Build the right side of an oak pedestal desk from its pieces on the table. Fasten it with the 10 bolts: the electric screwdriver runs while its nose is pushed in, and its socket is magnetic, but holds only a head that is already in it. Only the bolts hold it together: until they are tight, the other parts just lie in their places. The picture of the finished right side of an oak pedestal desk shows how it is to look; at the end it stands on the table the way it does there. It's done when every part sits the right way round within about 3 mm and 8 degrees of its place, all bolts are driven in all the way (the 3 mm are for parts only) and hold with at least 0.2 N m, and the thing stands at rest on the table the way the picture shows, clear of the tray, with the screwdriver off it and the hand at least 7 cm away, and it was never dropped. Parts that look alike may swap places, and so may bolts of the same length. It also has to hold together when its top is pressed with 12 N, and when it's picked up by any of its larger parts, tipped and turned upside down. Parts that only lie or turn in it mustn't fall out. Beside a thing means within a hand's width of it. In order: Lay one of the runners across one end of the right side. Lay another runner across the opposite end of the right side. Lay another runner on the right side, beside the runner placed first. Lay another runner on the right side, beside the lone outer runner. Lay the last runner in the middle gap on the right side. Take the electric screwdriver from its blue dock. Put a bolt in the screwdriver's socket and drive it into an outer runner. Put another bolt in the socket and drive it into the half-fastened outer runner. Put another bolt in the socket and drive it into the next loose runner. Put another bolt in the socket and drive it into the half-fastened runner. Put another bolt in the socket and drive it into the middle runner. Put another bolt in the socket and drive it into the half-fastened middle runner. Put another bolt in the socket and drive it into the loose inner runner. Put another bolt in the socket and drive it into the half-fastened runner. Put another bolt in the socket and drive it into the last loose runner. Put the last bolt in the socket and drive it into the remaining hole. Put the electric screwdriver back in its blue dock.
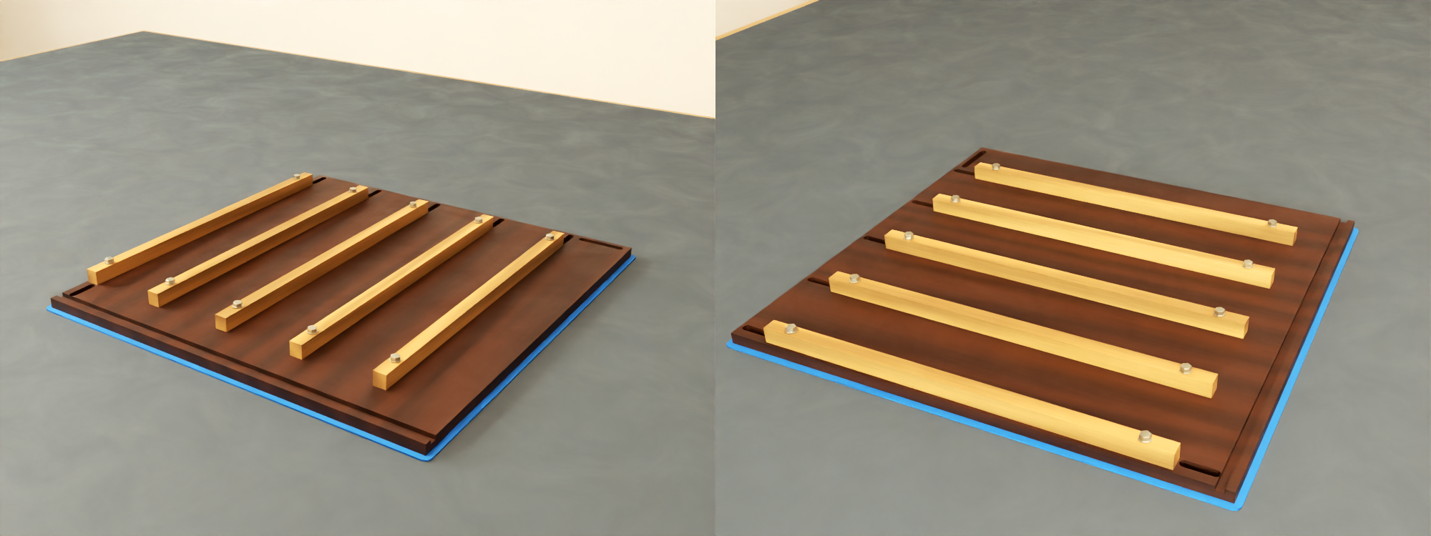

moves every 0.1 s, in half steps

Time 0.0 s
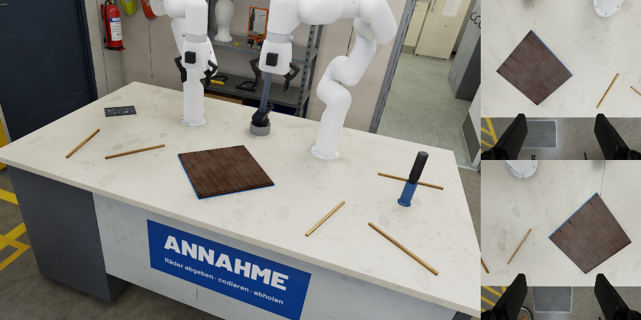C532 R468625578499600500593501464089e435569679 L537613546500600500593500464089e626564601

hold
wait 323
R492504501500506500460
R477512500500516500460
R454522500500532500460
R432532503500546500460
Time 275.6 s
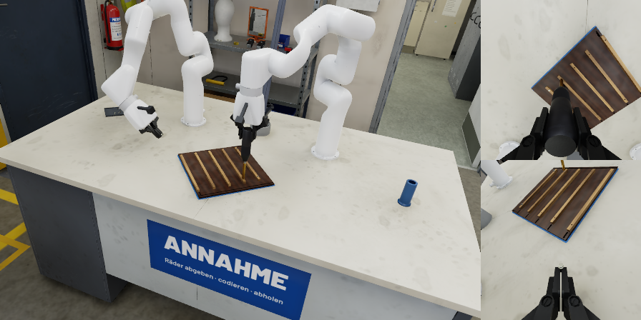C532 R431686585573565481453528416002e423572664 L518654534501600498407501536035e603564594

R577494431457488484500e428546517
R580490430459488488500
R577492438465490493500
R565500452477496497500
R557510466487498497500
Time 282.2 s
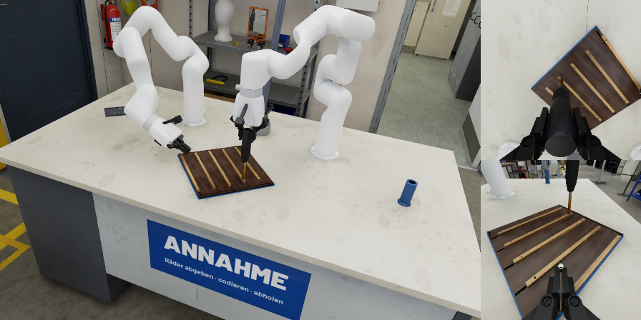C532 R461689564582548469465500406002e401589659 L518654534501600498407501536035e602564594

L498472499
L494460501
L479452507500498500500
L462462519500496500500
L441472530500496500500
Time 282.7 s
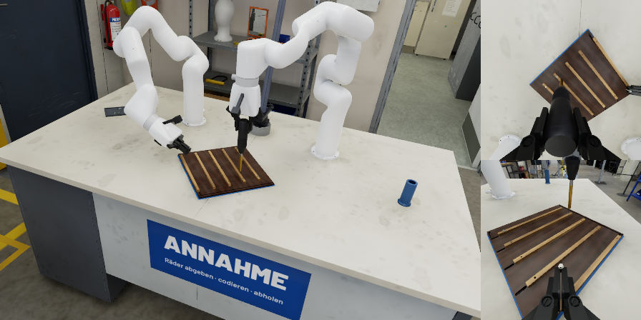C532 R461689564582548469465500406002e401589659 L513646537501600498406501534035e602564594

L425474538500494500500
L414474545500494500500
L411474545500494500500
L413476546500494500500
L412474548499494502500
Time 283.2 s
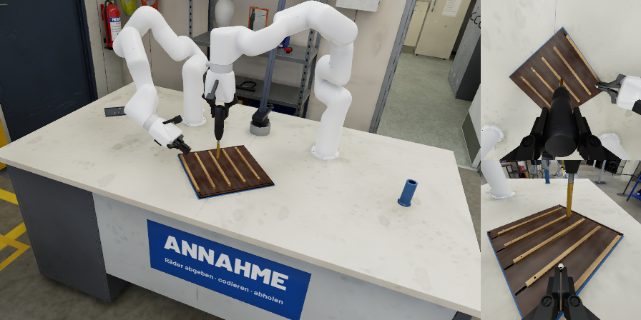C532 R461689564582548469465500406002e401589659 L490640549501600499404502529035e589567590

L413474549499494502500
L416476546500492500500
L417480544500492500500
L424480539500494500500
L442480528499496502500
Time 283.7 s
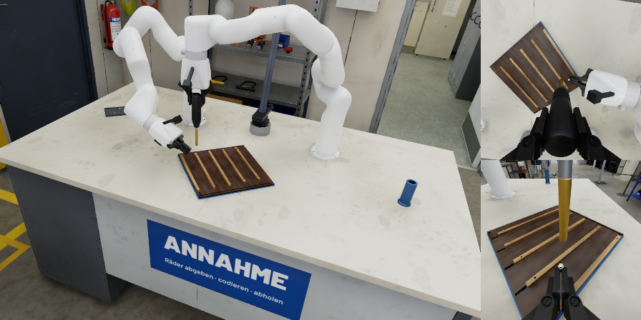C532 R461689564582548469465500406002e401589659 L469634560502600499403502523035e572576588

L460486519
L475492513500498503500
L491496505
hold
hold
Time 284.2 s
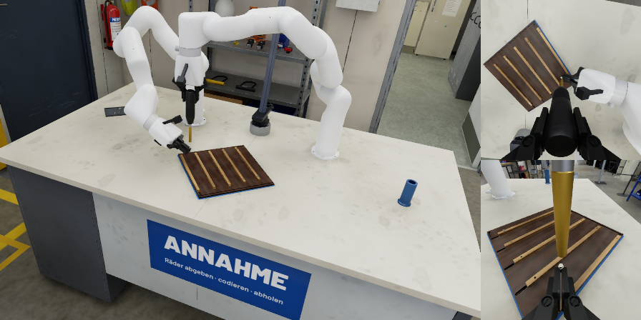C532 R461689564582548469465500406002e401589659 L465633562501600499402501521035e567579588

hold
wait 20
L500506500
L499518502
L499526502
L497524500
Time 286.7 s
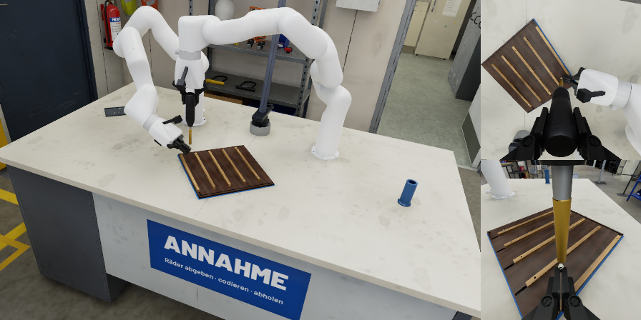C532 R461689564582548469465500406002e401589659 L465637563501600499402501521035e568579588

L498516499
R500498500 L500510500
L502506501
L502502501500498500500
L502502501498488499500
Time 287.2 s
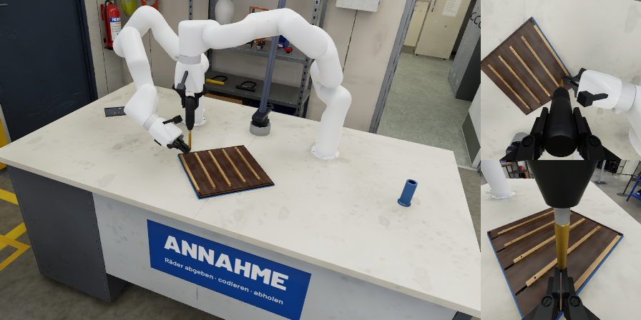C532 R461689564582548469465500406002e401589659 L465640563500600499402501521035e568579588

L502502501501480498500
L501500498501494498500
L500500497500516500500
L500500500498528499500
L502500501498528499500
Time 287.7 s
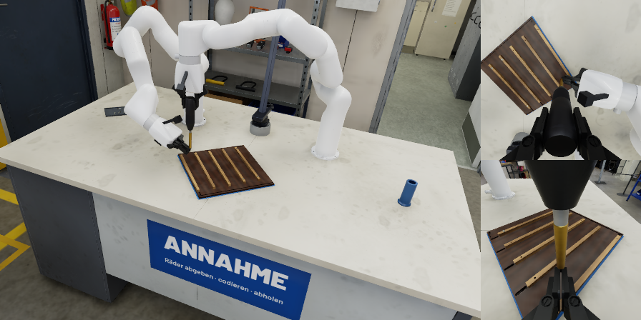C532 R461689564582548469465500406002e401589659 L465640563501600499403502524035e568579588

L501498498500508500500
L501498498500486500500
L500500500500484500500
L500500500498492499500
L500498500
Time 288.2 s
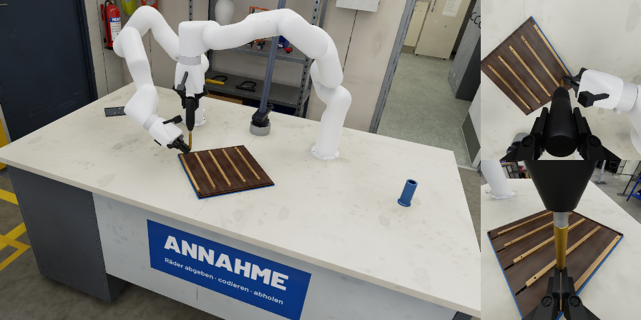C532 R461689564582548469465500406002e401589659 L465640563501600499402501522035e568579588

hold
hold
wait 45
R500502500500500500514
R500502500500500500503
R492496504
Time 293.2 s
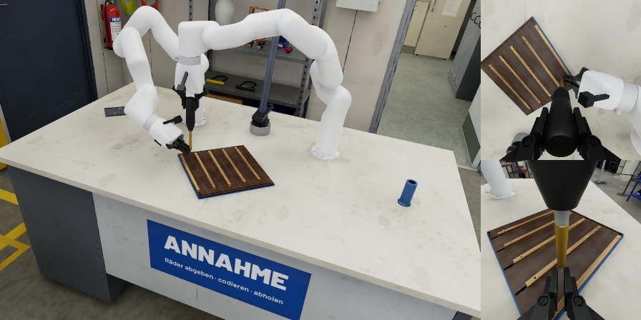C532 R461689564582548469465500406013e401589659 L465640562501600499402502521035e568579588

R480488510
R458480521506504499500
R438474538517510498500
R431478550532520495500 L508500506
R434490555548532494500e576440519 L522502514500502500500
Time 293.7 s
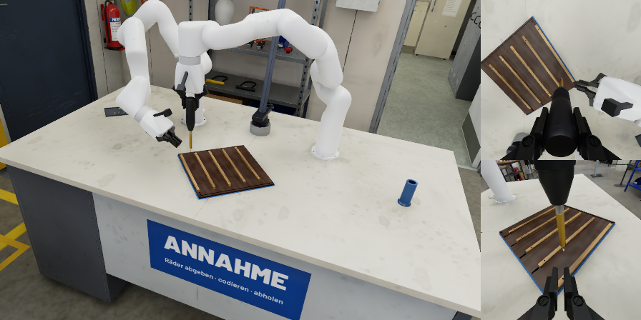C532 R451685569581550468459508409008e410581667 L465640563501600499402502521035e568579588

R446500556555538492500 L536504526499506502500
R447502555556542490500 L551506535499508502500
R447502555556544490500e583456479 L564508542500508500500
R448502556555544492500 L569510541501508498500
R446502556552546492500 L569508541500508500500
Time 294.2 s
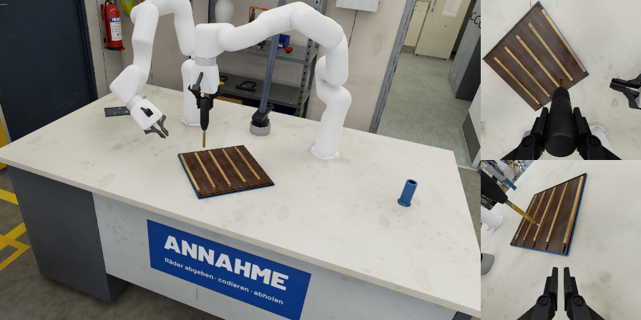C532 R434684586571562467431553451008e433567664 L479643572501600498404501528035e583569593

R446504556550546491500e578478446 L569508541500508500500
R448504553549548490500 L565506541501508498500
R445502554547552491500 L560508540501508498500
R447502555546552490500e551502441 L550508534500508500500
R446504559545554492500 L537504524500506500500
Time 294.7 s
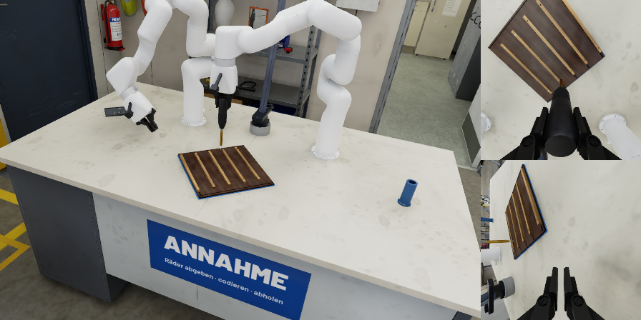C532 R420685601561572466428568514008e453564646 L496646583500600498406501535035e600564599

R445504561543554490500 L521500512
R446502559541556489500e504504482 L511500506
R442502558539558490500
R443500557537558491500
R444500555536558493500
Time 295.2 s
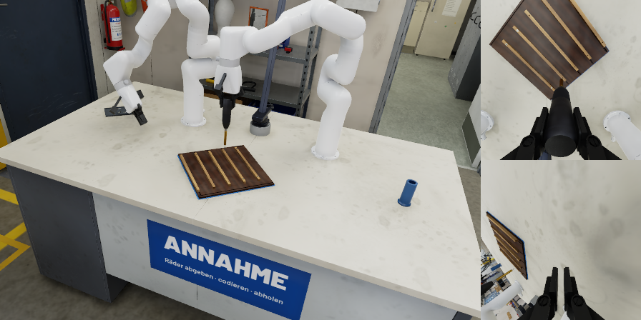C532 R405686617549580465457557570008e454566641 L499647584501600498407501536035e602564600

R444502555535560492500
R444504555530562491500
R444502555530562491500e481504495
R446502556529564492500
R446500559526564493500
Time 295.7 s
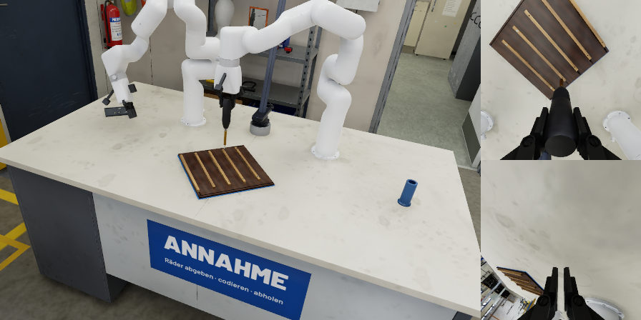C532 R390686632536586464511534593008e450567637 L499647584501600498407501536035e602564600

R446500562523566490500
R443498560523566490500
R444502558520566490500
R441504556517566491500
R443504560515568491500
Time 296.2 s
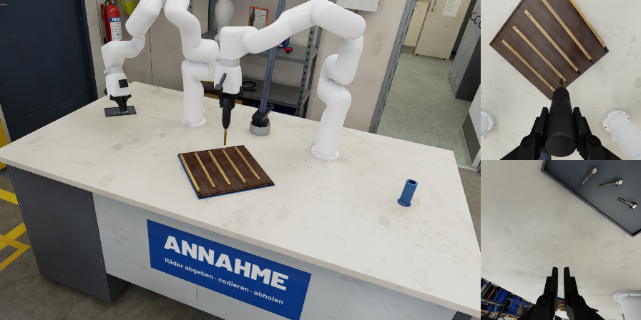C532 R375687648522591464567513573008e441570634 L499647584501600498407501536035e602564600

R442502554515568491500e458524472
R448502553512566491500
R448504553509564492500
R459514549507552495500
R472530529504534495500
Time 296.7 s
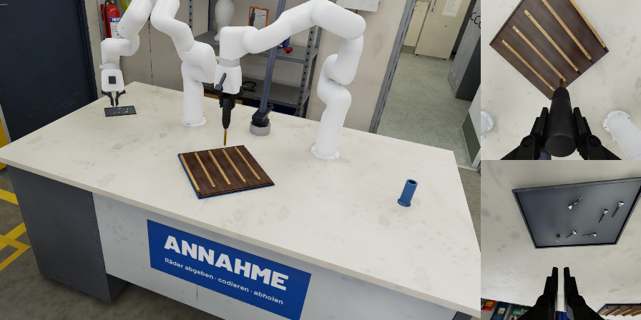C532 R363688661510593464596501529008e429576629 L499647584501600498407501536035e602564600

R485538516501520498500
R495534506502508501500
R499524502
R501512498
hold
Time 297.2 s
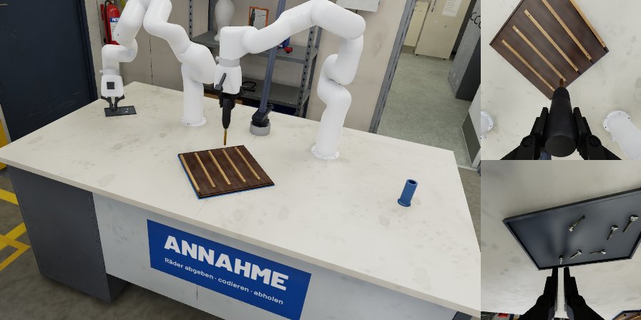C532 R360696664506593464599499516008e423580628 L499647584501600498407501536035e602564600

hold
hold
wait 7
L499500502
L498502503
L496504505
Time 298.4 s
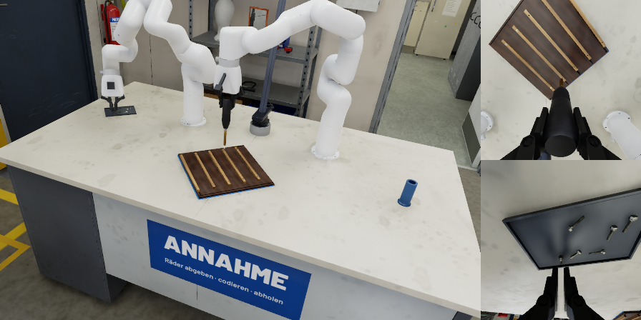C532 R360696664506593464599500516008e424580628 L499647584501600498407501536035e602564599

L498504503
L499504502
L499506502
L499508502
L502506501
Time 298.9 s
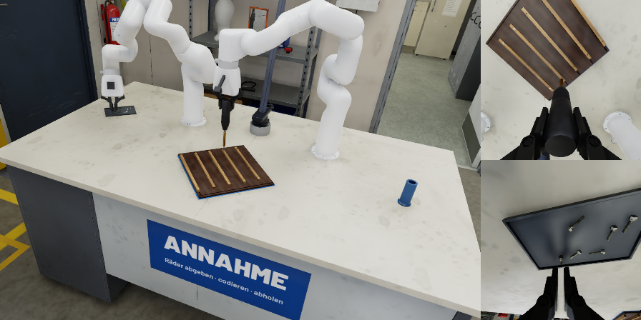C532 R360696664506593464599500516008e424580628 L498649585501600498407501536035e601564599

L500502500
L500500500
hold
L500500500
hold
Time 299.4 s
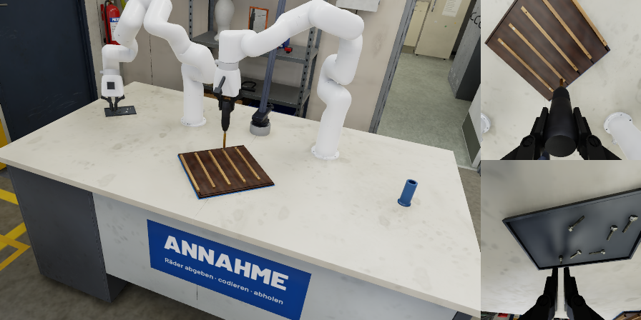C532 R360696664506593464599500516008e424580628 L498650585501600498407501536035e601564599

L500500500
L500500500
L499502502
L499504502
L500504500
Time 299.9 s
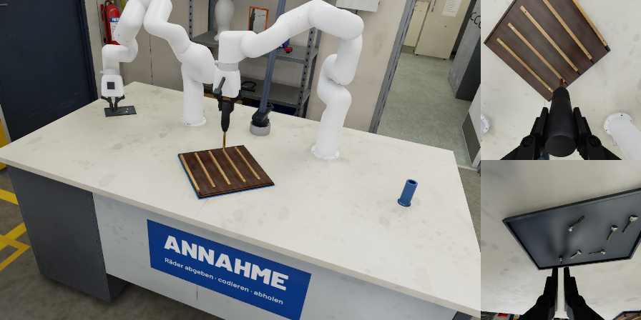C532 R360696664506593464599500516008e424580628 L498651585501600498407501536035e600564599

L500504500
L501504498
L501504498
L500502500
L500500500
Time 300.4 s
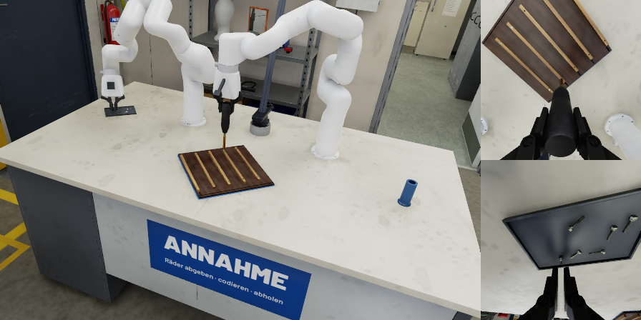C532 R360696664506593464599500516008e424580628 L498652585501600498407501536035e600564599

L500502500
L500502500
hold
L500504503
hold
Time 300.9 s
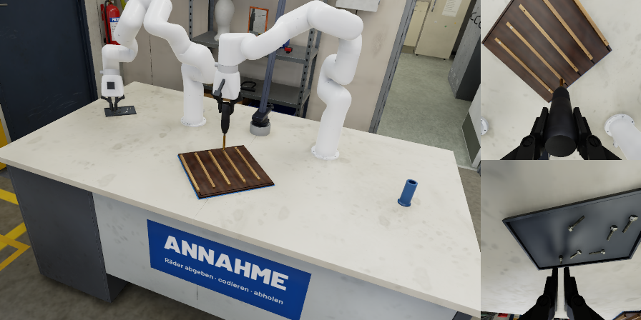C532 R360696664506593464599500516008e424580628 L498653585501600498407501536035e600564599

L500498500
hold
hold
hold
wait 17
R500502500
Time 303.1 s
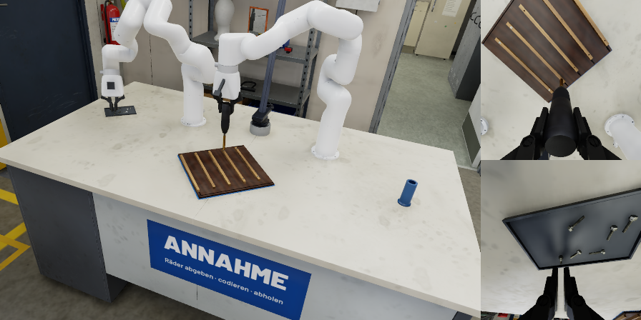C532 R360696664506593464599500516008e424580628 L498653585501600498407501536035e600564599

R500508500 L502498501
R500514503 L503498502
R500516503 L502498501
R500514500 L499498502
L497498500
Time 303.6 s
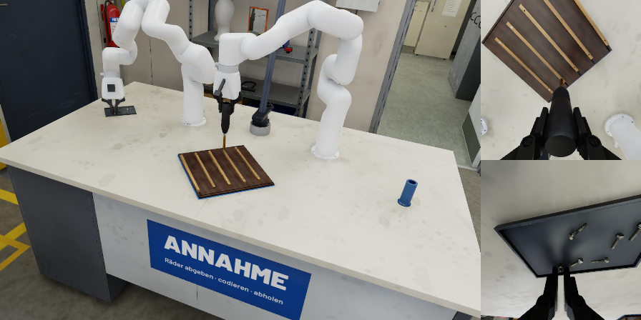C532 R360699664506593464599500516008e421581628 L498653585501600498407501536035e600564599

R500502500500500500492 L498498499
L500498497
hold
L502498497
hold
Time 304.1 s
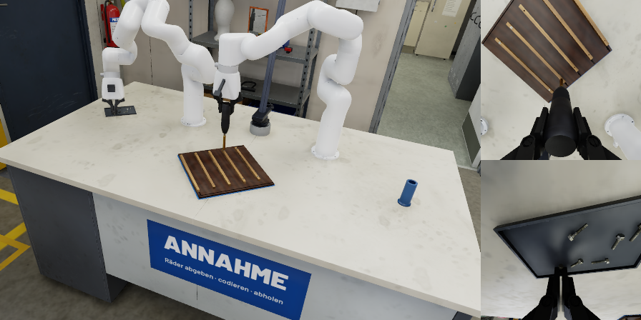C532 R360699664506593464599500516002e421581628 L498653585501600499407501536035e600564599

hold
L499500502
L499500502498500499500
hold
hold
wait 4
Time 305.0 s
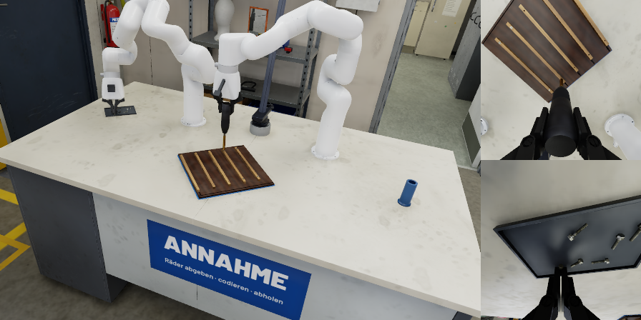C532 R360699664506593464599500516002e421581628 L498653585501600498407501536035e600564599

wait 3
R500496500
R500482500 L502502501
R501466498500498500500 L502506501
R510454490499488502500 L502510501
R523454477498472503500 L503512500
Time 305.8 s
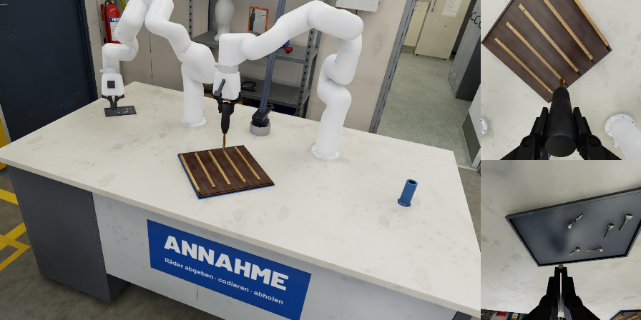C532 R361693663507593464598501520002e426578629 L498653585501600498407501536035e600564599

R537464463495452506500
R551478448492436507500e553472514 L503510500
R560488440489430507500
R558492436488430509500
R557494438484430510500e546480523
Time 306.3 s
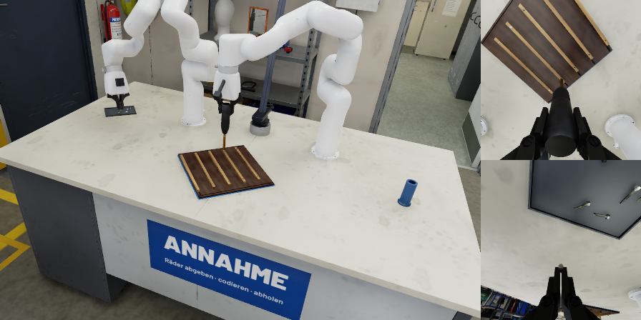C532 R374687650519591464573511568002e441570634 L498653585501600498407501536035e600564599

R558496439483428509500
R557496443480430510500 L503510502
R558496442478432508500
R558498439475432509500
R555500439474432507500
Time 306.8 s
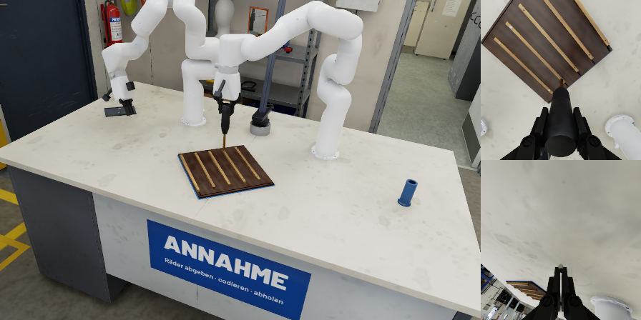C532 R389686634534587465516531594002e450567638 L498654585500600498407501536035e600564599

R557500440471432508500 L503508500
R558500442468436508500
R560500440465436508500 L503510500
R557500440464436510500
R555498439461438510500
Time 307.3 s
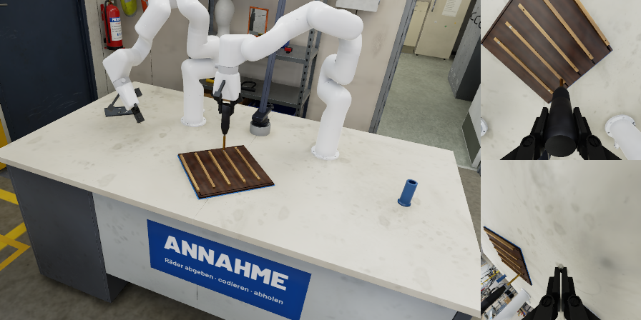C532 R402686619547581465464553576002e454565641 L498654585500600498407501536035e600564599

R555494439460440509500
R558496439460440509500
R558498442458442508500
R560498440455442508500 L503510500
R556496442453446509500
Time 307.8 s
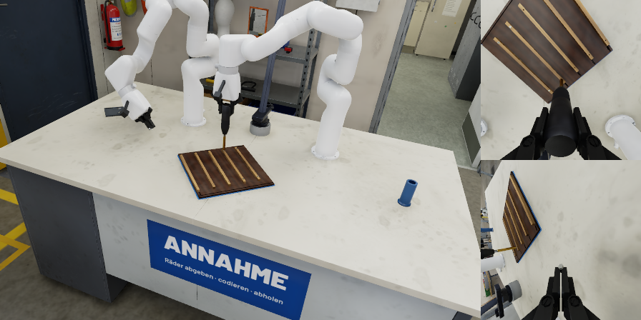C532 R419685602561572466428568515002e452564647 L498654585500600498407501536035e600564599

R558496442451446510500
R557498443450448509500e435504566
R557498440450450509500
R553498442447452509500 L500508500
R557496438444452510500
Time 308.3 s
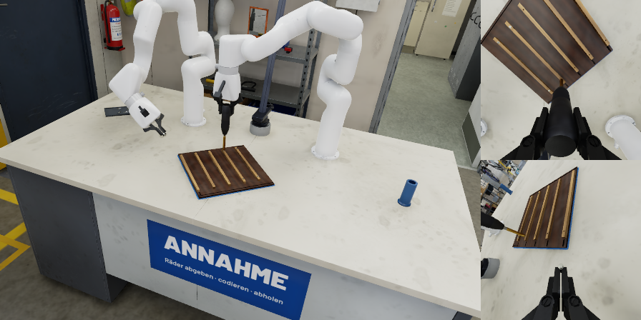C532 R435684586572561468432553450002e434567663 L498654585500600498407501536035e600564599

R555498436443454508500
R554498441443458508500e417546509 L503510500
R556498442443460508500
R554500448451468507500
R550506458462476506500
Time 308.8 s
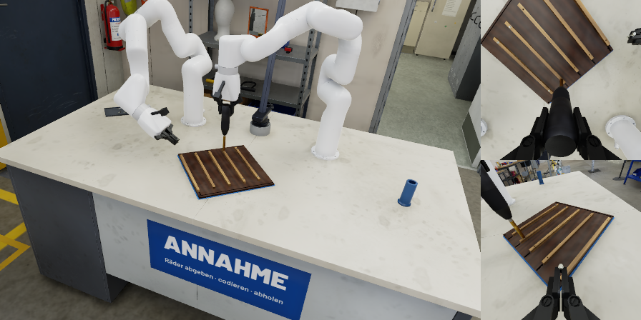C532 R449684570581550469458512410002e411580665 L498654585501600498407501536035e600564599

R549514467475486503500
R543520478489496501500 L502508501
R538518484 L502510501
R529514489499500502500
R515508494
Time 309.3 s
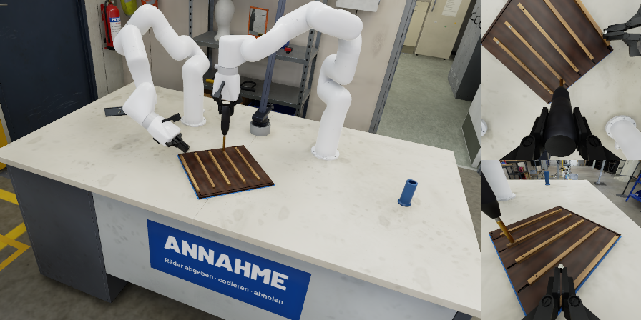C532 R460688564582547469465500407002e402588660 L498655585501600498407501536035e600564599

hold
hold
L503510500
hold
hold
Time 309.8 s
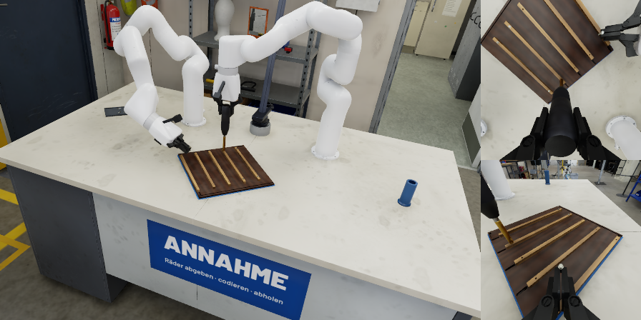C532 R461688564582548469464500407002e402588659 L498655585501600498407501536035e600564599

hold
hold
hold
L503510500
hold
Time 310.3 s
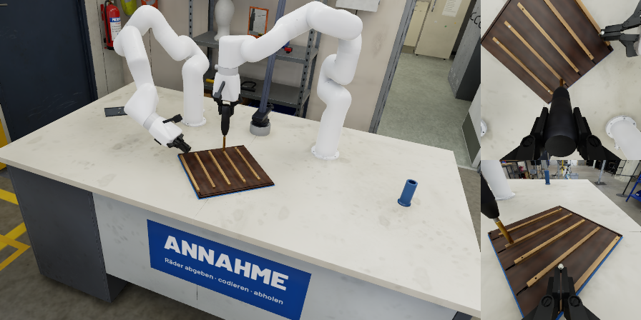C532 R461688564582548469464500407002e402588659 L498655585501600498407501536035e600564599

hold
L502510501
hold
hold
hold
